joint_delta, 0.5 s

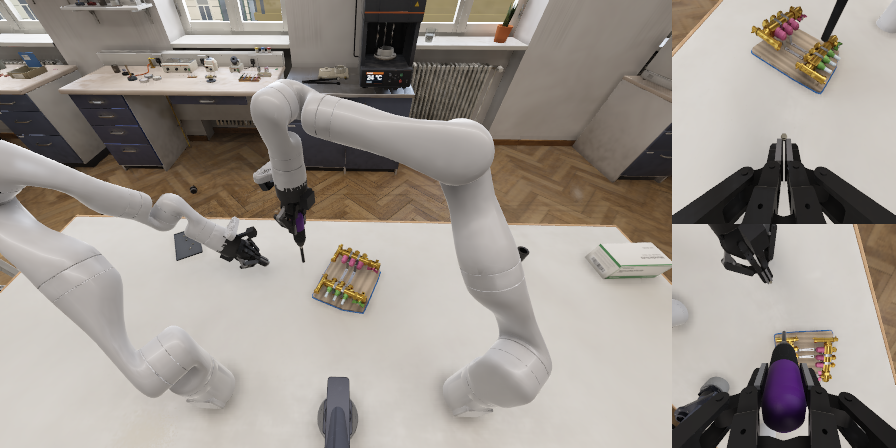R joints 38 39 -36 54 22 93 -4, 390 119 321, 0 0 -100, 89 -46 0, 35. L joints -52 46 -43 119 -20 37 110, 411 265 106, 2 -68 -74, -98 -18 13, 2. Camera -81 2 826, 68 2 -73, 3 -100 0

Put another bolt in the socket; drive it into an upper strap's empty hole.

R501500500497500503500465 L482672358606454286617498
